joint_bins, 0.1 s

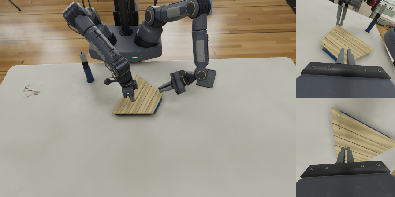R joints -19 61 13 69 -25 59 -55, 540 64 99, -1 15 -99, -100 -9 0, 6. L joints 28 48 -4 91 47 71 48, 472 214 86, 8 -91 -41, -96 -18 20, 9. Torso joints 478. Base. Camera 1290 173 1011, -63 -2 -77, 1 100 -4

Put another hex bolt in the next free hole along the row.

133 128 128 128 128 127 124 0 124 117 117 136 119 122 142 22 128 128 128 128
